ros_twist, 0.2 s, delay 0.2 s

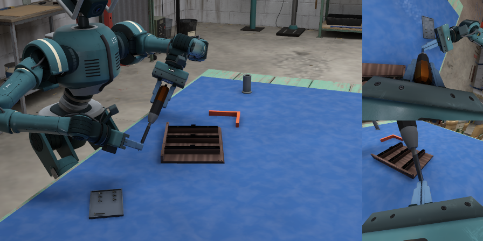R 489 -212 106, 32 81 -50, 95 -26 19, 2. L 491 -108 226, -1 -61 -79, -82 -45 35, 32. Base. Camera 1478 -1224 747, -58 73 -37, 78 62 -1

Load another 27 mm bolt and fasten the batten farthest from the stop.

right_twist: {linear: {x: -0.002, y: 0.003, z: -0.002}, angular: {x: 0.00, y: 0.00, z: 0.00}}
right_gripper: {position: 0.010}
left_twist: {linear: {x: 0.000, y: 0.000, z: 0.000}, angular: {x: 0.00, y: 0.00, z: 0.00}}
left_gripper: {position: 0.000}
cmd_vel: {linear: {x: 0.000, y: 0.000}, angular: {z: 0.00}}
